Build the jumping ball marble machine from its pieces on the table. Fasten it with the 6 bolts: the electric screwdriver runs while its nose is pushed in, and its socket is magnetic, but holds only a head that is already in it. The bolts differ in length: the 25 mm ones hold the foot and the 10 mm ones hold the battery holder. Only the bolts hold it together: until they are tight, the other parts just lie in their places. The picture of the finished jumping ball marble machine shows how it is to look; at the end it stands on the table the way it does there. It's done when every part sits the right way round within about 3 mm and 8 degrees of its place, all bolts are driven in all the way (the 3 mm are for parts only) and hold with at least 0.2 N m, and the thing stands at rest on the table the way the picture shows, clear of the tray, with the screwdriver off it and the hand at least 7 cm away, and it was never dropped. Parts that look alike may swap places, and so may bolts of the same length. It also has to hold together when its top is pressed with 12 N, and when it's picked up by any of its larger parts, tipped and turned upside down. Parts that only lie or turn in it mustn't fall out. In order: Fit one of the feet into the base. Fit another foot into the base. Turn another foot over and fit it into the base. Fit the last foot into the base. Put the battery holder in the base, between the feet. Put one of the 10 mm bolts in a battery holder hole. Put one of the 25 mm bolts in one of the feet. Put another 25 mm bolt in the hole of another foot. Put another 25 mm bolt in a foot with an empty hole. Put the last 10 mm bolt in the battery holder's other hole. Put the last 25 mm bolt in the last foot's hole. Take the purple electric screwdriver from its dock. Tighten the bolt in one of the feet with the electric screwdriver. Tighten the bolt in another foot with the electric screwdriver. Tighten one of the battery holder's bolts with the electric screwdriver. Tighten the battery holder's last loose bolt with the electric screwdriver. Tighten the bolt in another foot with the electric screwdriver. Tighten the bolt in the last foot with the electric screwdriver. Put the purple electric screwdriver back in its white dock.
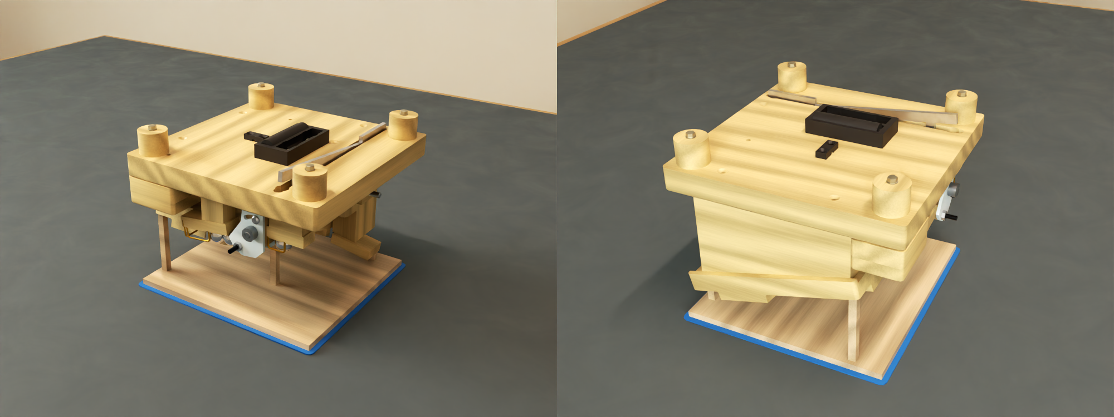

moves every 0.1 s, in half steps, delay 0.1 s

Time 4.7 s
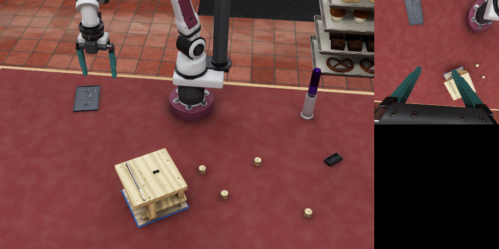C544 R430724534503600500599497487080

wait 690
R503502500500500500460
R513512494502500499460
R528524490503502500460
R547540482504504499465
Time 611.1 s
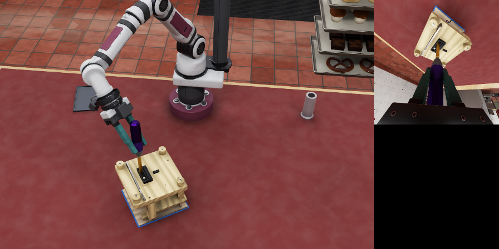C544 R462748476548582468559497581029

hold
hold
hold
hold
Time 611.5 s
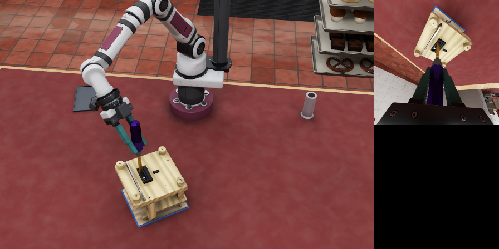C544 R462748476548582468559497581029

hold
hold
hold
hold
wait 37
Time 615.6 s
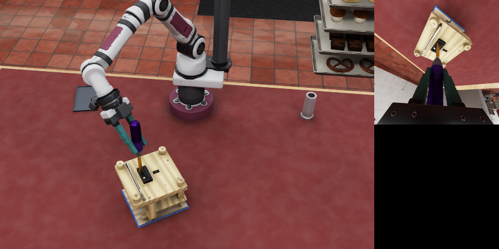C544 R462748476548582468559497581029

hold
hold
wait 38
R500496500
R500482497
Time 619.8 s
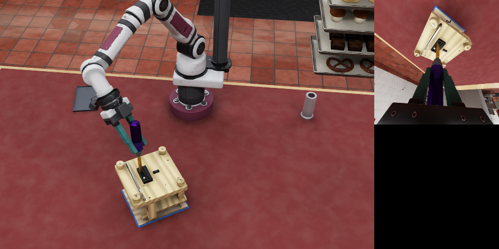C544 R462747476548582468559497581029

R504464492
R509448485
R513462474
R515486467
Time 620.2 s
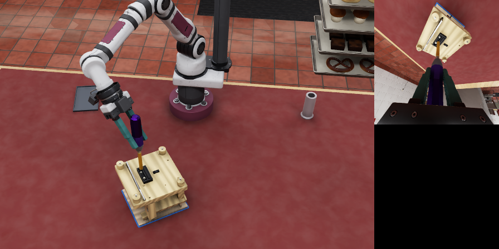C544 R463739474547583469559497581029

R511504476
R504516492
R500512500
hold
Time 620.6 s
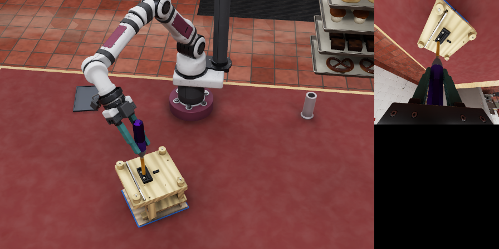C544 R465741470548582468559497581029

hold
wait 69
R500500500
R498504501
R498508501
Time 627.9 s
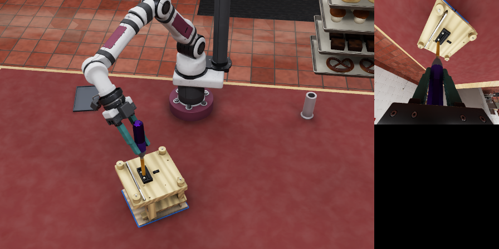C544 R465742470547582468559497581029

R498510501
R498510501
R500508500
R500508500
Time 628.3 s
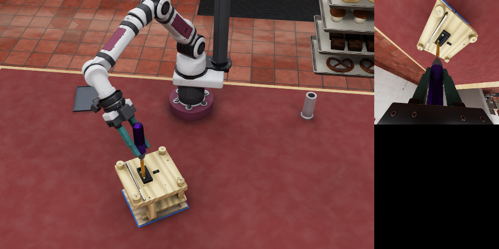C544 R465744470547582468559497581029

R500506500
R500504500
R500504500
R500504500
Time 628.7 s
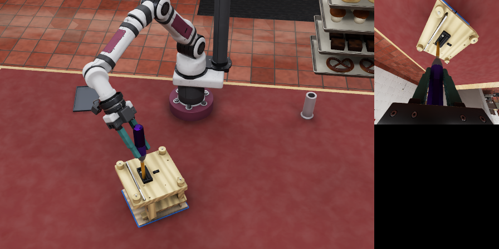C544 R465746470547582468559497581029

R498504501
R500508500
R500510500
R500510500
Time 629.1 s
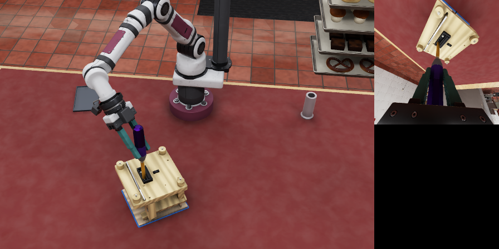C544 R465746470548582468559497581029

hold
hold
hold
R500506500
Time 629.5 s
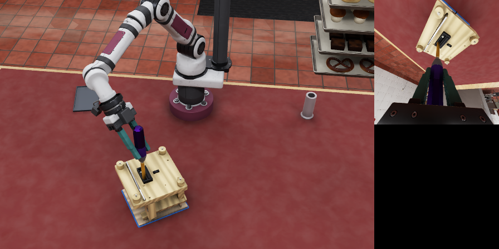C544 R465747470548582468559497581029

hold
hold
hold
hold
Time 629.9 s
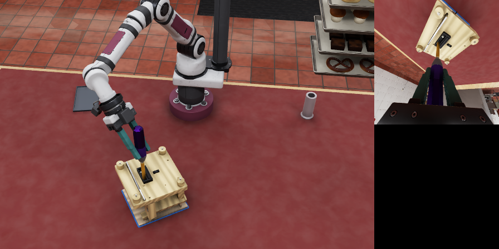C544 R465747470548582468559497581029

R500506500
hold
hold
hold
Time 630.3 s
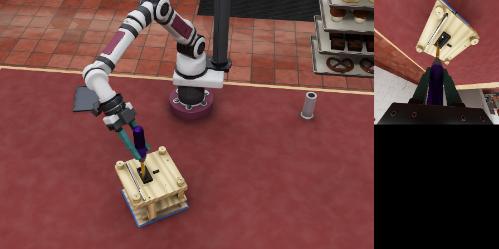C544 R465747470548582468559497581029

R500506500
hold
hold
hold
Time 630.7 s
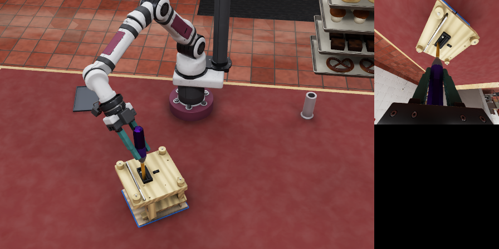C544 R465747470548582468559497581029

R500506500
hold
hold
hold
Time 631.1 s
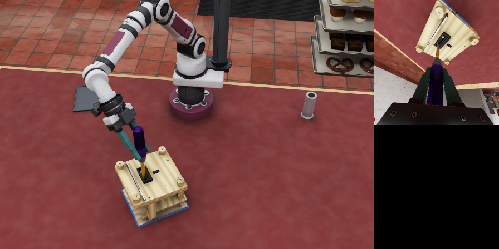C544 R465747470548582468559497581029

R500506500
hold
hold
hold
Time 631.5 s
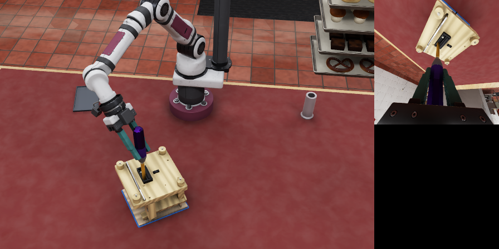C544 R465747470548582468559497581029

R500506500
hold
hold
hold
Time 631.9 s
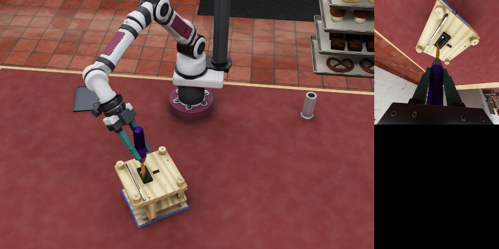C544 R465748470548582468559497581029

R500506500
hold
hold
R500506500
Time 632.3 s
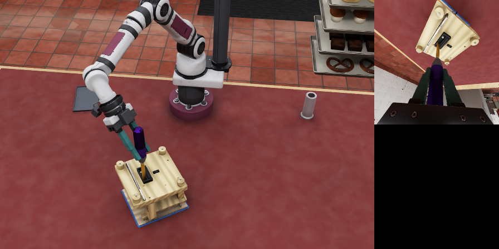C544 R465748470548582468559497581029

hold
hold
hold
hold
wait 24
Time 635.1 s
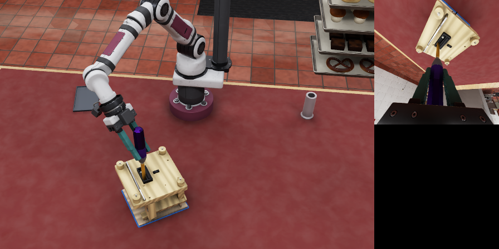C544 R465748470548582468559497581029

hold
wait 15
R500502500
R500492500
R499480498
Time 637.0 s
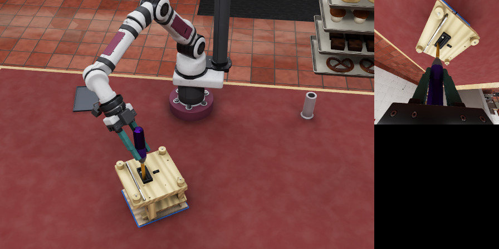C544 R465748470548582468559497581029

R498458494
R497440487
R495442471
R492450458
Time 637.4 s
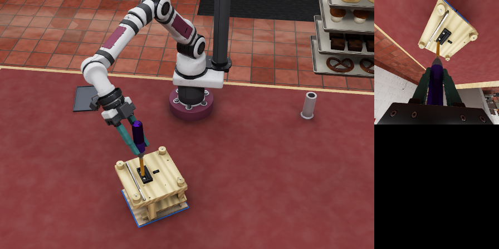C544 R464739469547582469559497581029

R489462452
R489474452
R491486454
R492498458
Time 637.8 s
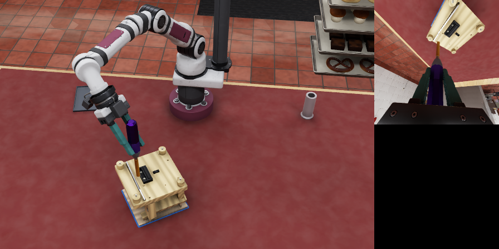C544 R462731459547583469559496581029

R492516465
R493528472
R497528484
R499520496
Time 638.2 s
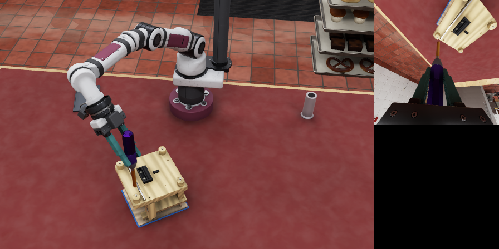C544 R461734452547582469559497581029

R500510500
hold
hold
hold
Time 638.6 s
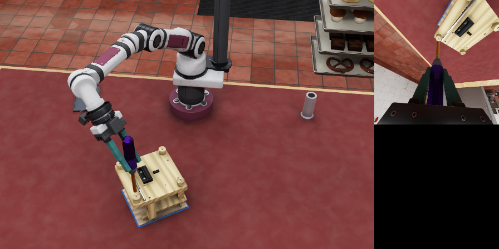C544 R461737451547582468559497581029

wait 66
R500500500
R500504500
R500508500
R498510501
R498510501
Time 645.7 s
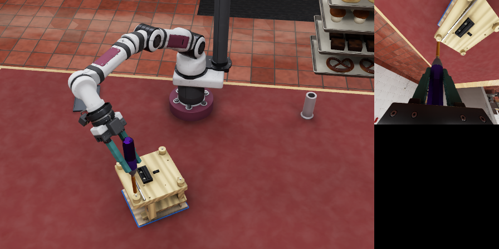C544 R461738451547582468559497581029

R500508500
R500508500
R501506502
hold
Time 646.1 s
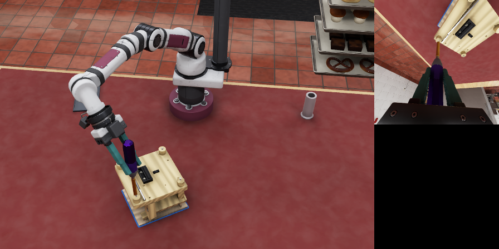C544 R461740451547582468559497581029

R500500500
R500502500
R500506500
R498510501
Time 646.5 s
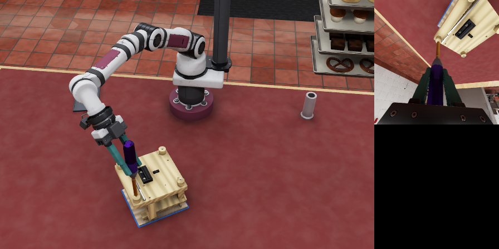C544 R461741451548582468559497581029

R498512501
hold
R500508500
R500508500
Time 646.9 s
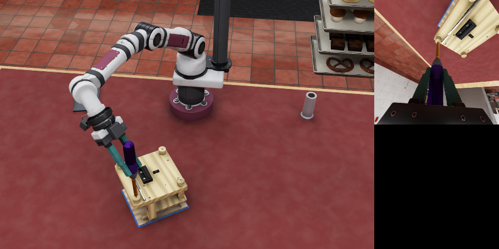C544 R461742451548582467559497581029

hold
hold
R500506500
hold
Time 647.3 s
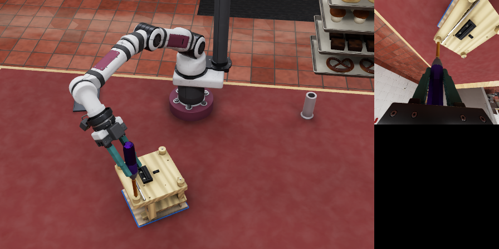C544 R461742451548582468559497581029

R500506500
hold
R500508500
hold
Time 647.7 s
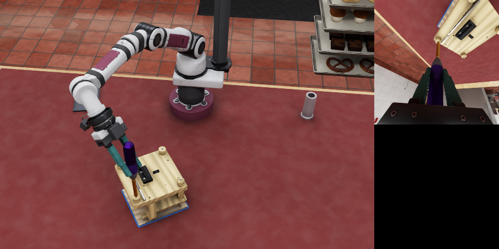C544 R461742451548582468559497581029

hold
hold
hold
hold
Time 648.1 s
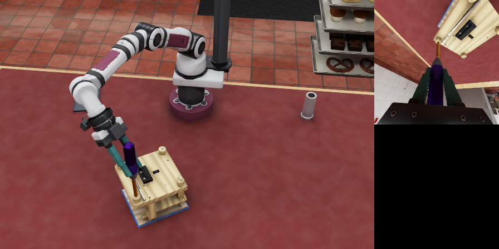C544 R461742451548582468559497581029

hold
hold
R500508500
hold
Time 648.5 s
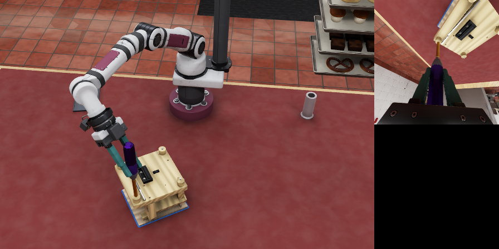C544 R461742451548582468559497581029

hold
hold
hold
hold
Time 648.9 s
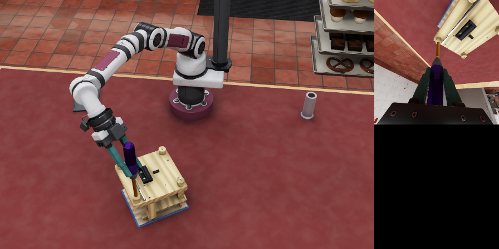C544 R461743451548582468559497581029

hold
hold
R500508500
hold
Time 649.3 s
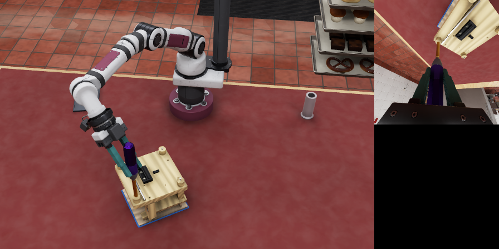C544 R461743451548582468559497581029

hold
hold
hold
hold
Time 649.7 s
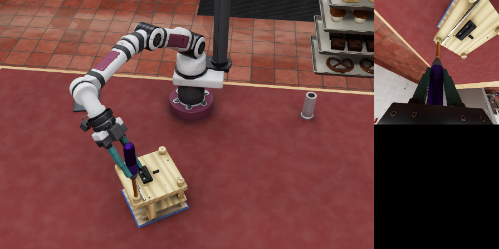C544 R461743451548582468559497581029

hold
hold
R500508500
hold
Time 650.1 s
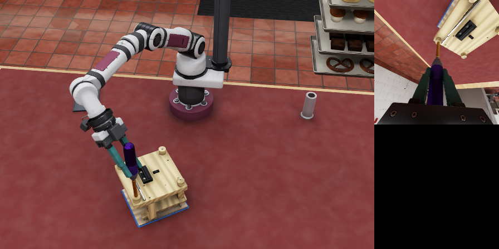C544 R461743451548582468559497581029

hold
hold
hold
hold
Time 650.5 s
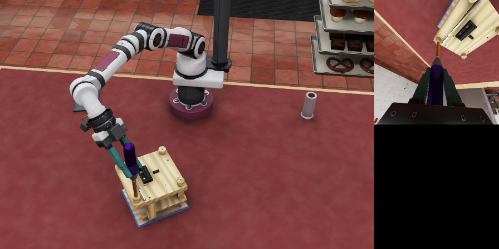C544 R461743451548582468559497581029

hold
R500508500
hold
hold
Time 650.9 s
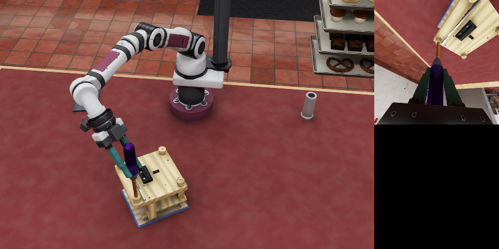C544 R461743451548582468559497581029

hold
hold
hold
hold
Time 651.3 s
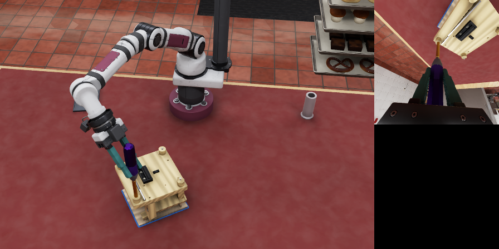C544 R461743451548582468559497581029

R500508500
hold
hold
hold
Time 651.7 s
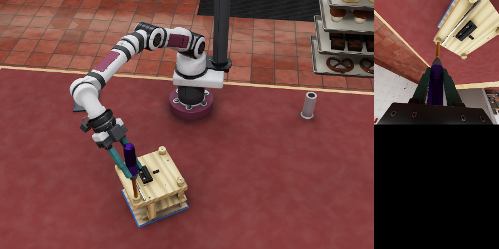C544 R461744451548582468559497581029

hold
hold
hold
hold
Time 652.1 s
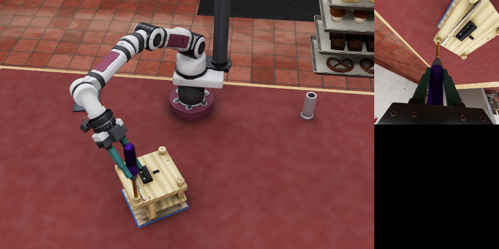C544 R461744451548582468558497581029

hold
hold
hold
hold
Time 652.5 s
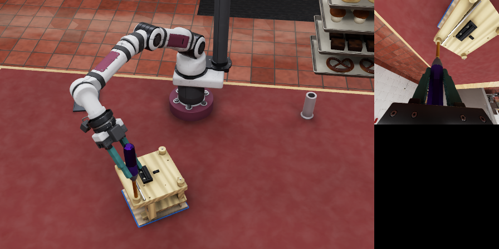C544 R461744451548582468559497581029

hold
hold
hold
hold
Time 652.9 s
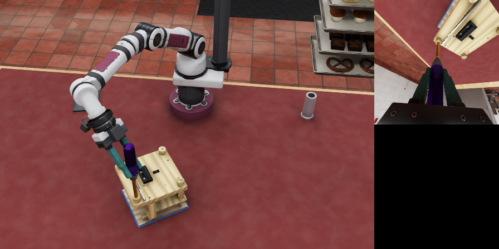C544 R461744451548582468559497581029

hold
hold
hold
hold
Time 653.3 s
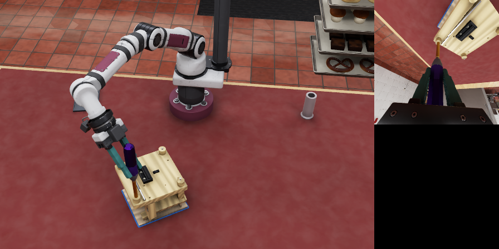C544 R461744451548582468559497581029

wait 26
R500500500
R500490500
R500478500
R504456502
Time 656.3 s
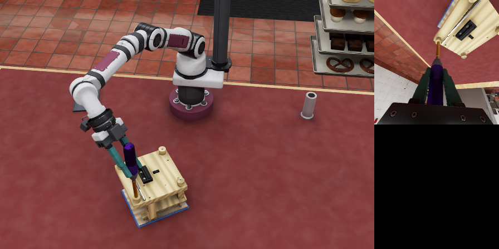C544 R461742451548582468559497581029

R516442507
R534434516
R551440525
R562458532502498499500
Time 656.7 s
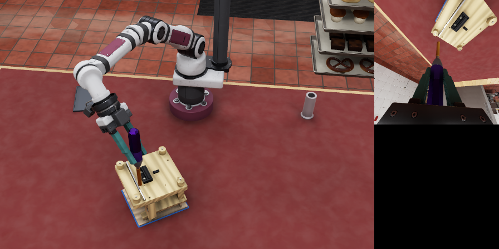C544 R466730453547582468560497580029

R569476534
R573488536
R576500536
R572516535
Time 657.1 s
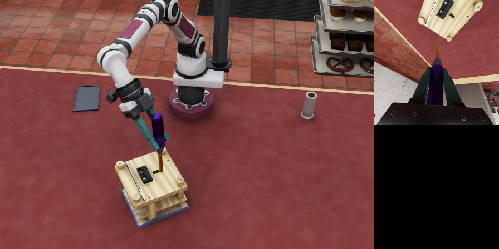C544 R481726461547582468559497581029

R555530527
R534540516
R516540507
R505530503
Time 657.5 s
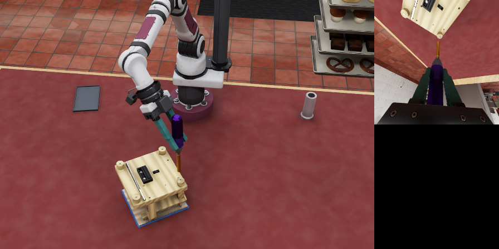C544 R492733465548582469559497581029

R501518502
R500508500
hold
hold
